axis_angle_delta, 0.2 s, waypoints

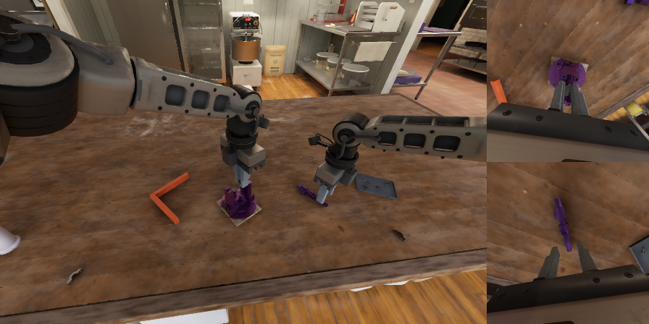R 453 -286 44, 0 0 -100, 57 -82 0, 34. L 483 -54 103, -1 1 -100, -86 -51 0, 13. Base. Camera 124 -11 472, 75 -10 -65, -13 -99 0

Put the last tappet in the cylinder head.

right position: 0.1 0.0 0.0; rotation: -0.21 0.96 -0.19 0.2
left position: 0.0 0.0 -1.2; rotation: -0.63 -0.78 0.02 0.1; gripper: 0.0
base: 0.0 0.0 0.0
